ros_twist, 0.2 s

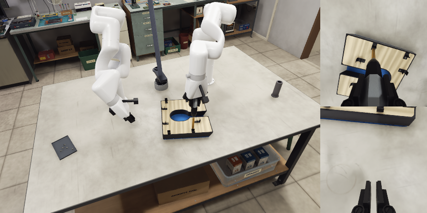R 364 -300 105, 8 45 -89, 98 -19 0, 8. L 517 12 236, -2 -1 -100, 0 -100 1, 29. Camera 1276 -384 923, -74 21 -64, 32 95 -6

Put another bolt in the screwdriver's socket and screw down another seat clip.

right_twist: {linear: {x: 0.000, y: 0.000, z: 0.000}, angular: {x: 0.00, y: 0.00, z: 0.00}}
right_gripper: {position: 0.009}
left_twist: {linear: {x: -0.001, y: 0.001, z: -0.009}, angular: {x: 0.00, y: 0.00, z: 0.00}}
left_gripper: {position: 0.001}
